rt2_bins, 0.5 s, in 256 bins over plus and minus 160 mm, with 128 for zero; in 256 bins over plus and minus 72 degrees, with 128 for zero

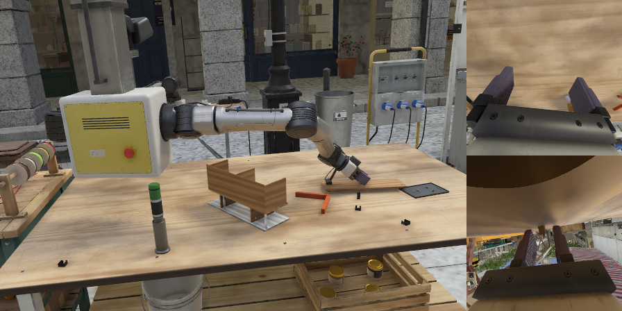R 283 -858 40, 7 -78 -62, 100 9 0, 30. L 443 -63 252, 0 0 -100, 0 -100 0, 94. Base. Camera -1218 -575 629, 94 15 -30, 14 -99 -6

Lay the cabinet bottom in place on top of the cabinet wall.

0 128 128 128 128 128 128 255 128 128 128 128 128 128 0 128 128 128
